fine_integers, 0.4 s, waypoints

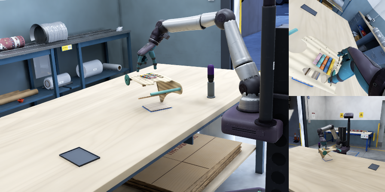R 616 66 210, 0 0 -100, 49 87 0, 59, tips 15 -3 125, 15 97 126, 7 43 74, -10 41 66, -21 39 59. Base. Camera -548 1588 622, 59 -76 -28, -80 -60 -6
61647,6602,20985,-7929,-30345,-52,5858,1494,-335,12463,1478,9700,12557,666,4348,7379,-966,4056,6614,-2107,3909,5949,0,0,0

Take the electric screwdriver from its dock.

61639,6664,33692,-7930,-30344,-47,5860,1507,-322,12460,1484,9694,12560,667,4370,7348,-965,4057,6536,-2122,3945,5887,2,-4,0
